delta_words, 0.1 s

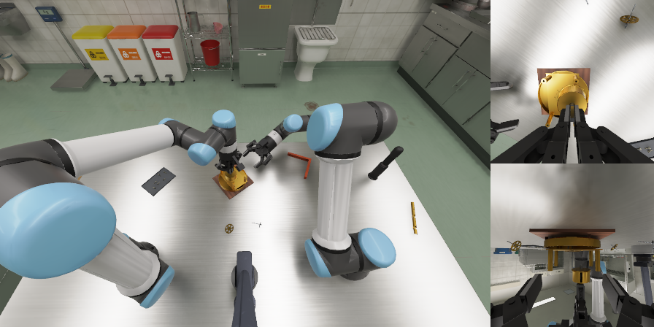R 26 772 595, -74 35 -58, 62 0 -79, 85. L -69 698 490, 1 100 -1, -78 0 -62, 5. Camera 856, 0 80 60, 100 0 0

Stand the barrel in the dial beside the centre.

R right 0 L right 3 down 19 away 2 tipaway 0 close 4
